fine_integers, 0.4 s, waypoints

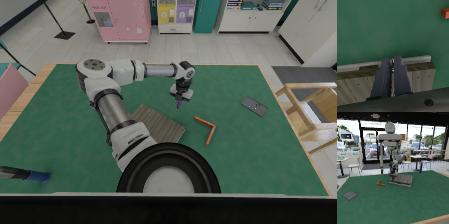R 666 -54 97, -19 9 -98, -44 -90 0, 6. Base. Camera 239 0 707, 53 0 -85, 1 -100 0
66569,-5435,9658,-30008,6984,3215,597,0,0,0

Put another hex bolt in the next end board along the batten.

65125,3316,9576,-28808,7428,6243,0,0,17,1
